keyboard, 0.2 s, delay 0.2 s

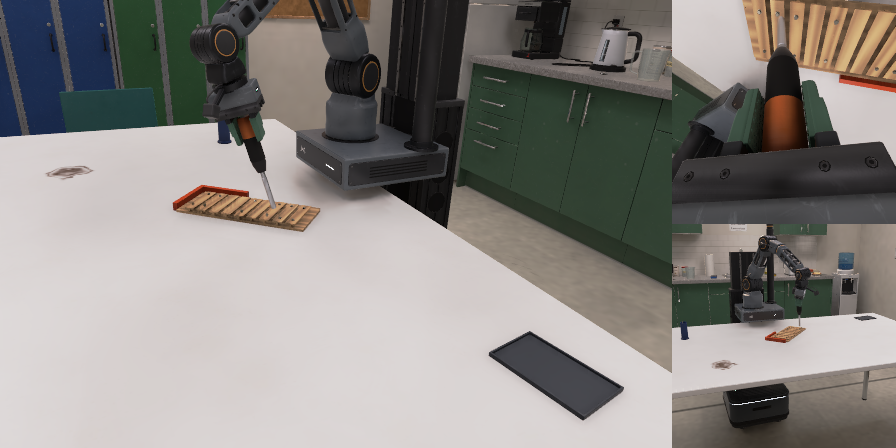R -170 267 1032, 30 95 13, -95 29 10, 33. Base. Camera 469, 1 41 91, 100 -3 0

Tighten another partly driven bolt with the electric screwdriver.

> d10 r2 s1 i1 e3 j6 x33
